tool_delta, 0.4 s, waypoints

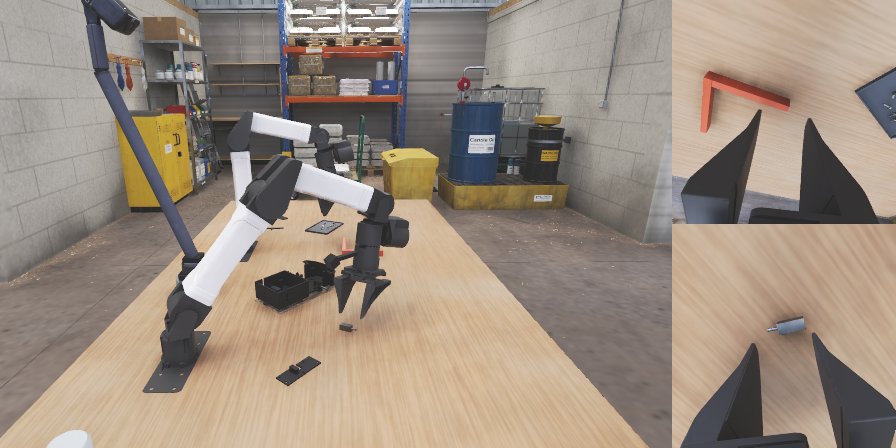R 31 454 821, -12 97 -23, -87 0 49, 50. L -45 374 1358, 21 98 2, -16 1 99, 40. Camera 498, 0 30 96, 100 1 0

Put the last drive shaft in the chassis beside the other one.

R502503532500502494499 L500500500
